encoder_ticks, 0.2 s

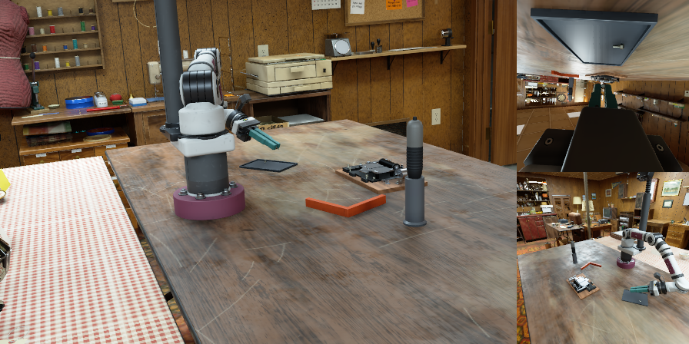R joints -72 77 56 -88 125 -78, 279 307 65, 47 -79 -40, 86 51 1, 6. Camera -315 -1402 450, 29 92 -25, 95 -32 -7
1234,2922,2681,1045,3465,1164,6

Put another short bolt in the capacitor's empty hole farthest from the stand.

1244,2816,2771,1052,3458,1160,6
